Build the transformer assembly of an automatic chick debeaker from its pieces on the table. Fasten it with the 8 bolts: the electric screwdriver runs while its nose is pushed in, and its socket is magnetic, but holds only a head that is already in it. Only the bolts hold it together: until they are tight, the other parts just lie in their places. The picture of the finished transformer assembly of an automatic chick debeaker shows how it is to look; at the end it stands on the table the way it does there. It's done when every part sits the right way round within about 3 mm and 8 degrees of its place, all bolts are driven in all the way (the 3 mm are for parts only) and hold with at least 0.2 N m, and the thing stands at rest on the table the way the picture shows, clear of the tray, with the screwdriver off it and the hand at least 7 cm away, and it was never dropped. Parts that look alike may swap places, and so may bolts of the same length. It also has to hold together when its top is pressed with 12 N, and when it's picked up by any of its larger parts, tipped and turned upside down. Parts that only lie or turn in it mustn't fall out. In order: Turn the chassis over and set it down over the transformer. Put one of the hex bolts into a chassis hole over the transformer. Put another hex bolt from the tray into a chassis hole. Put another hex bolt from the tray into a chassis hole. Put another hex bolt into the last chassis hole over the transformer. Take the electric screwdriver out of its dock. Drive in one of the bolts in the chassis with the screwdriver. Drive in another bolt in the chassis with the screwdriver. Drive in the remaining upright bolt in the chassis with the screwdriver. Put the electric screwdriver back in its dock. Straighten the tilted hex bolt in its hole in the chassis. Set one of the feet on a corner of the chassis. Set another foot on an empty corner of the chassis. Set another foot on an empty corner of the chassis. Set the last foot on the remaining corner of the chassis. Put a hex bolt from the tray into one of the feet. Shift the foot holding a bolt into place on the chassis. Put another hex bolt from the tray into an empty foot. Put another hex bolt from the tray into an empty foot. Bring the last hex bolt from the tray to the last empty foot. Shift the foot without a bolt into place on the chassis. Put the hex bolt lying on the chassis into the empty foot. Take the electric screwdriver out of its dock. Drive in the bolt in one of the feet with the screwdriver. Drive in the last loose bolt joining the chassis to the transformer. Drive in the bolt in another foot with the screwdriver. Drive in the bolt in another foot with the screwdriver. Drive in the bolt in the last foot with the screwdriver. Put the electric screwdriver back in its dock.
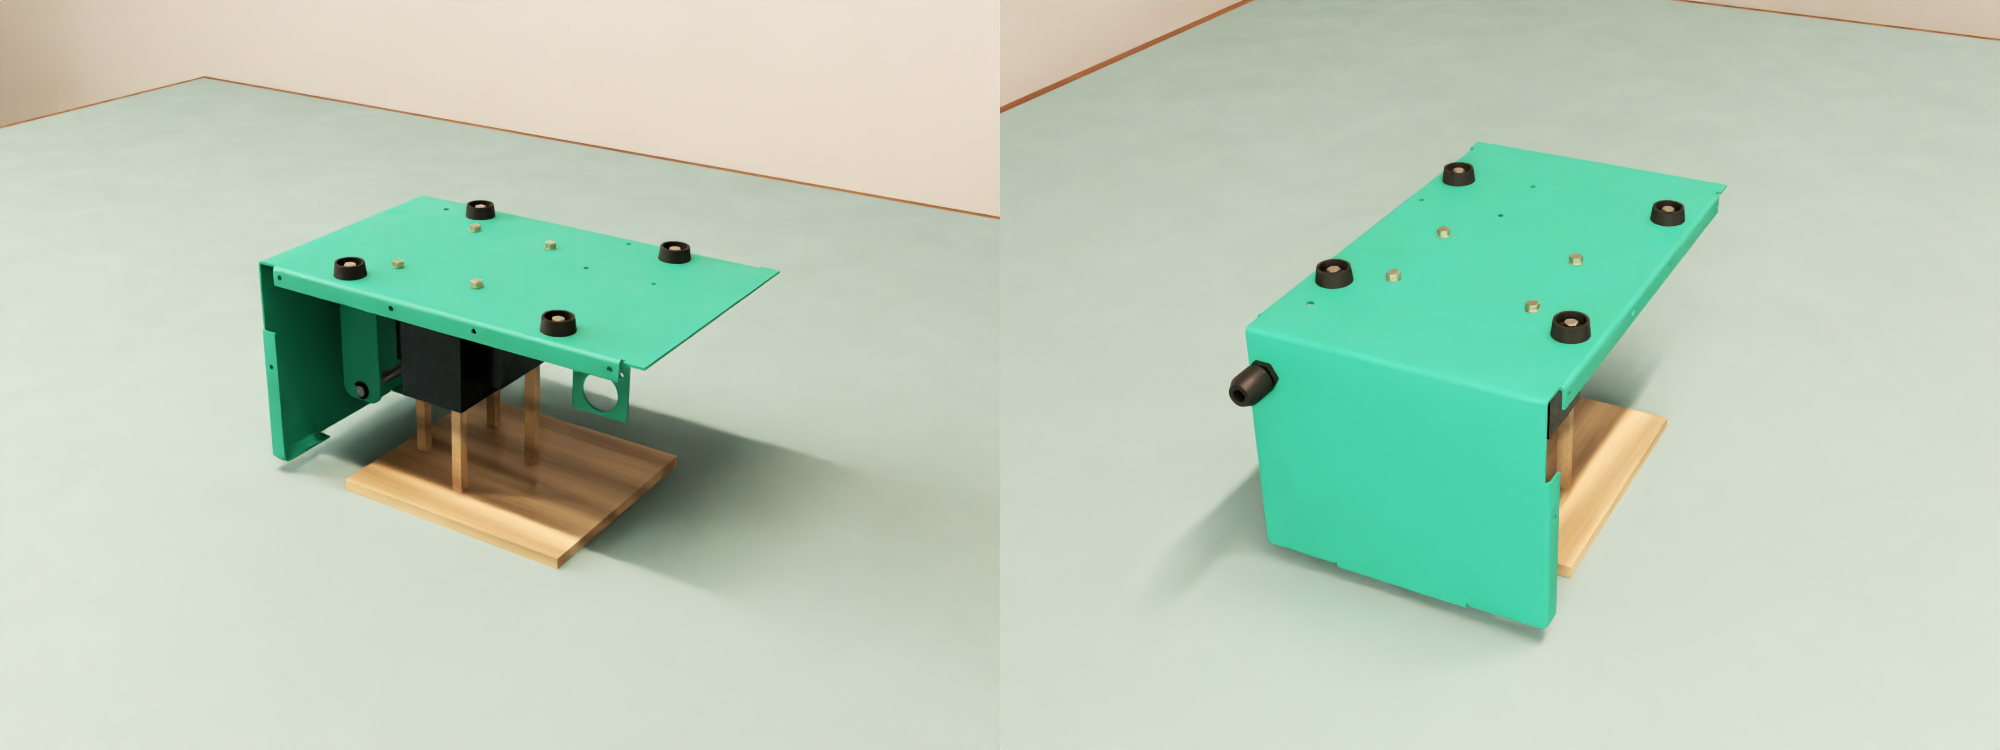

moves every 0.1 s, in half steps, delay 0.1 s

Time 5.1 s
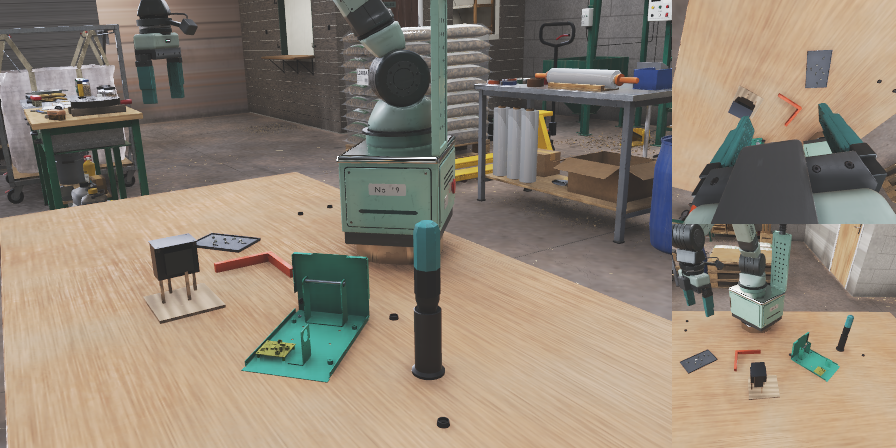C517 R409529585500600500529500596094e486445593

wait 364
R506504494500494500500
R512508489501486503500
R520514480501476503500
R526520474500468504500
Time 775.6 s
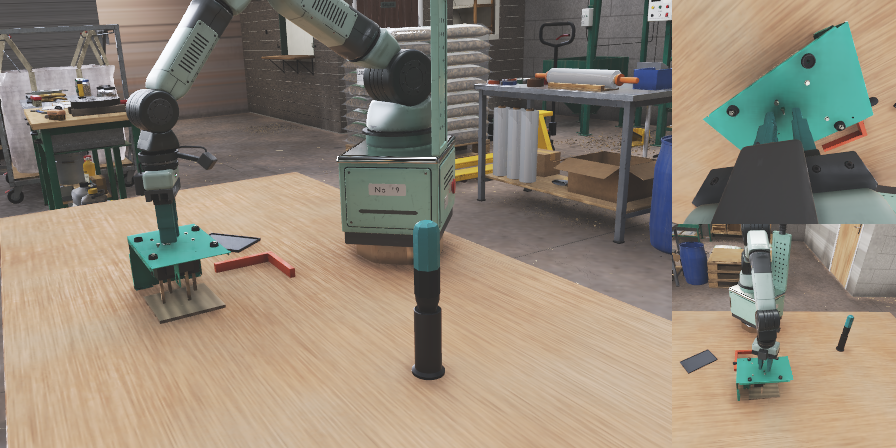C517 R420587527500600500488500599025e467471561

hold
hold
R500500500500500500496
R500502500
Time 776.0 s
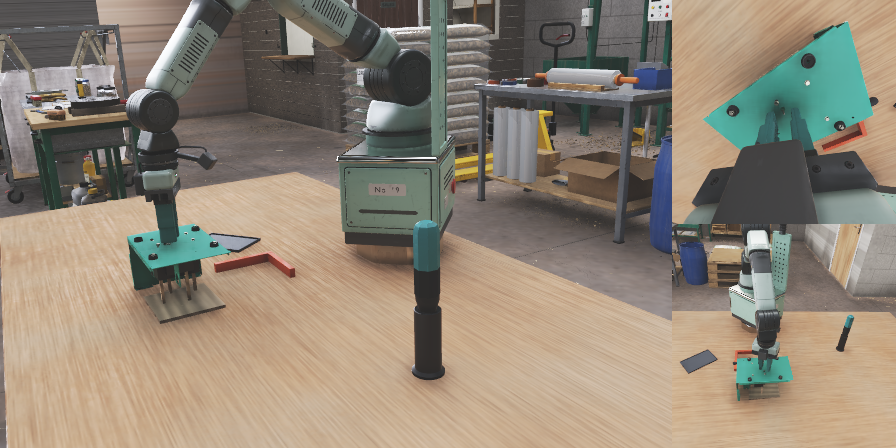C517 R420587527500600500488500599017e467471561

R500504500500500500496
R500506500
R500510500
R500510500
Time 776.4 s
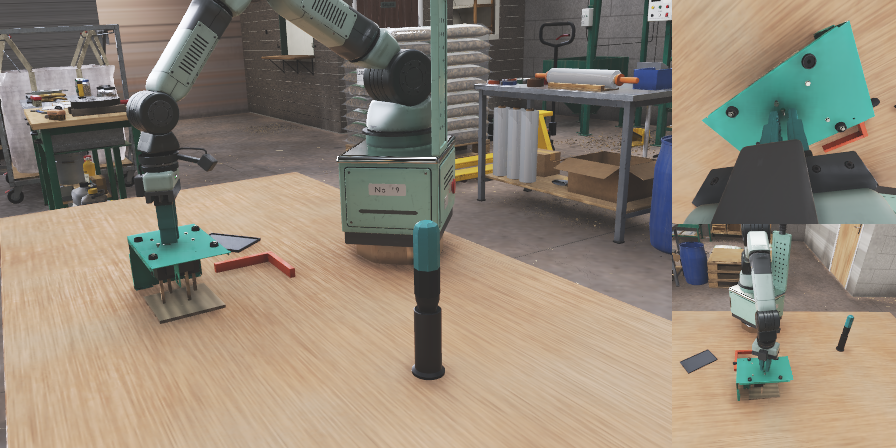C517 R420588527500600500488500599014e467472561

R500508500500500500497
R500506500500500500506
R500502500500500500506
R500500500500500500506
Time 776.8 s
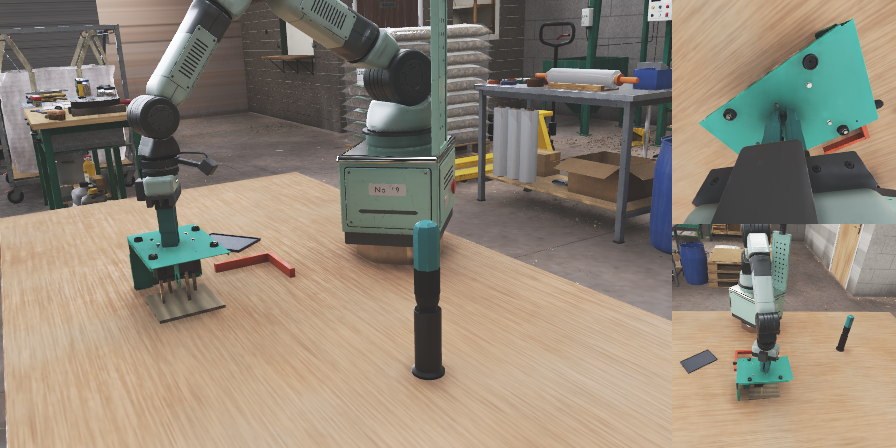C517 R420589527500600500488500599007e466473560

R500500500500500500506
hold
hold
hold
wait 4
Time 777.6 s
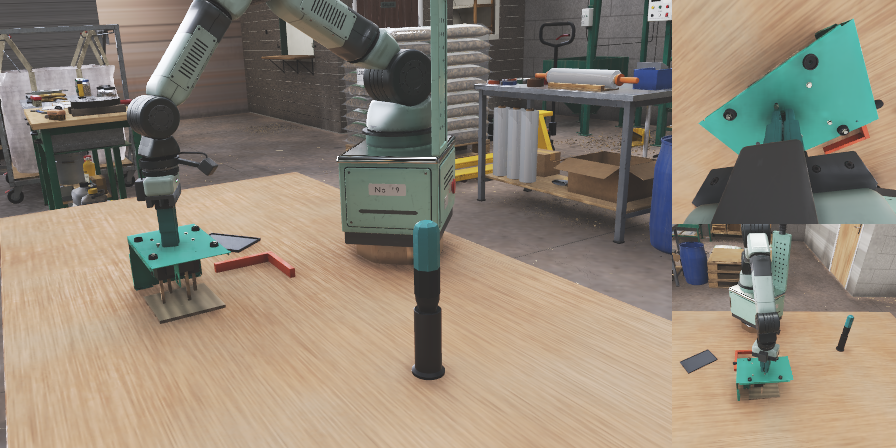C517 R420589527500600500488500599006e466473560

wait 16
R500496500
R500486500
R500482500500494500500
R501486498500480500500
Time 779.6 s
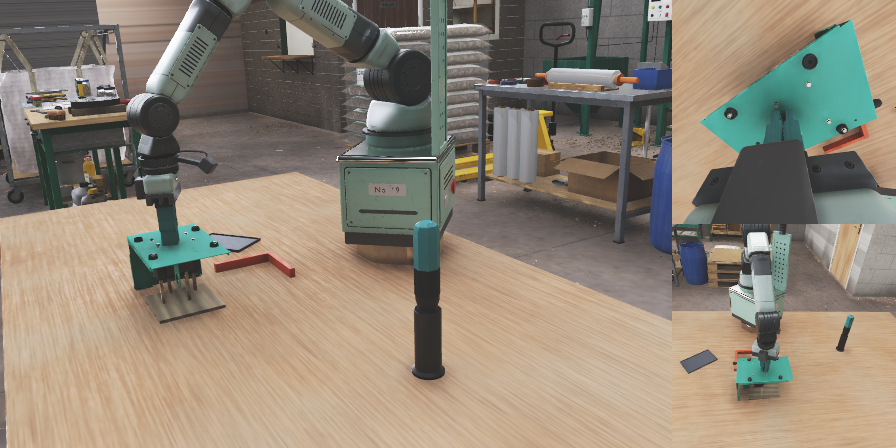C517 R420588527500600500488500599006e467472561

R504494498500468500500
R505498496500462500500
R504500498500462500500
R504500498500462500500
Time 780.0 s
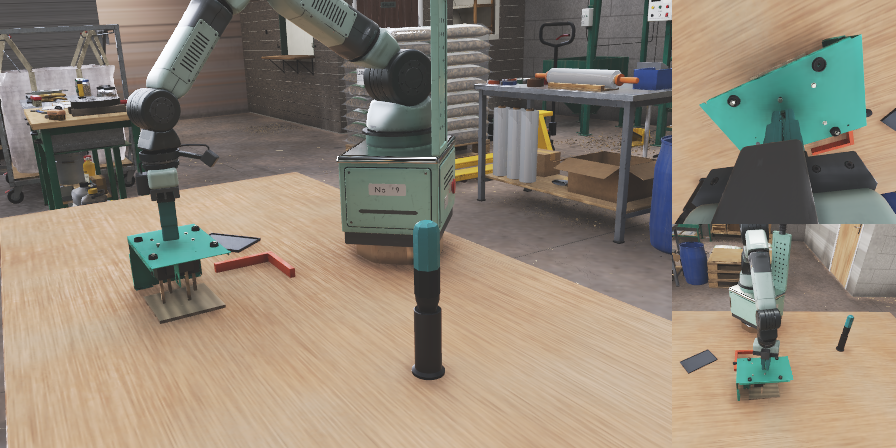C517 R421586526500600500464500593006e466471563

R504500498500464500500
R503500495500464500500
R503500495500462500500
R504500498500462500500
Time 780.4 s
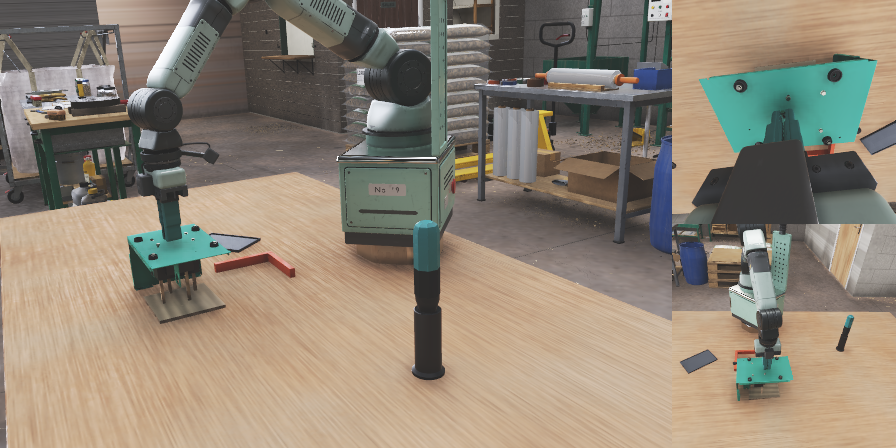C517 R421586525500600500442500581006e465471564

R504500498500462500500
R504500498500462500500
R505500496500462500500
R505500496500462500500
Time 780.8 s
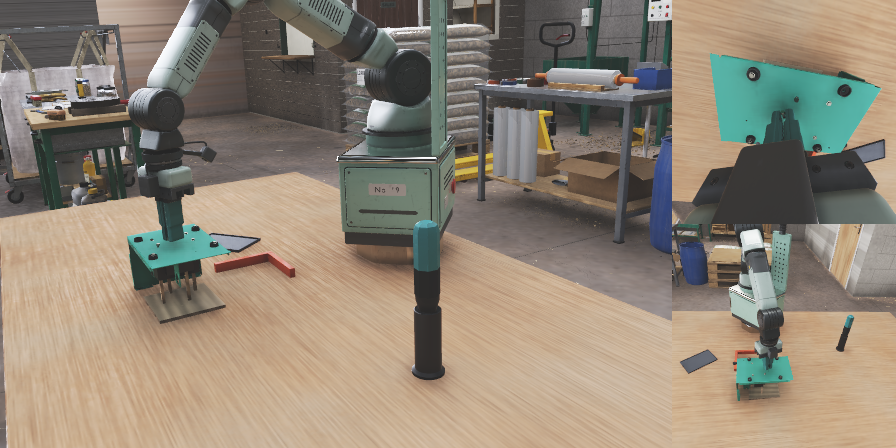C517 R422586525500600500419500558006e464471567

R505500496500462500500
R503500499500462500500
R504500498500464500500
R505500496500462500500
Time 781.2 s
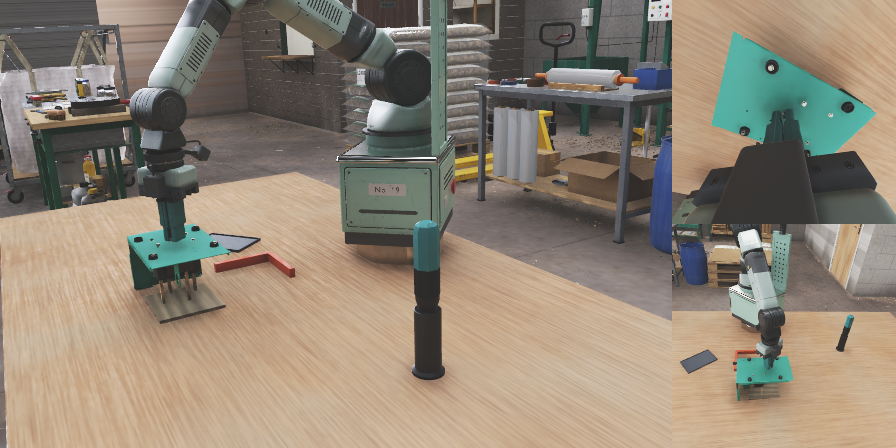C517 R423586524500600500405500533006e463472569

R504500498500462500500
R504500498500464500500
R505500496500464500500
R504500498500462500500
